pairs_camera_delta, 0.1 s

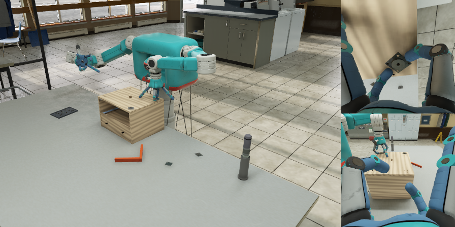R -501 -307 1800, 71 30 -63, -49 86 -15, 40, tips 0 -27 111, 90 0 114, 0 27 111, -96 0 109. L -81 -81 1653, 0 90 43, 15 -42 89, 32, tips 0 23 111, 93 0 111, 0 -22 111, -94 0 111. Base. Camera 1588, 0 -90 -43

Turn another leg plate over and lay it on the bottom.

R: position x=+0 y=+0 z=+0 grip=-1 thumb thumb_x=+0 thumb_y=+0 thumb_z=+0 index index_x=+4 index_y=+0 index_z=-4 middle middle_x=+0 middle_y=+0 middle_z=+0 ring ring_x=+0 ring_y=+0 ring_z=+0 | L: position x=+0 y=+1 z=+0 rotation rx=+0.0 ry=+0.1 rz=-0.2 grip=+5 thumb thumb_x=+0 thumb_y=+3 thumb_z=+1 index index_x=+4 index_y=+0 index_z=-4 middle middle_x=+0 middle_y=-3 middle_z=+0 ring ring_x=-2 ring_y=+0 ring_z=-2 | base forward=+0 left=+0 turn_left=+0.0
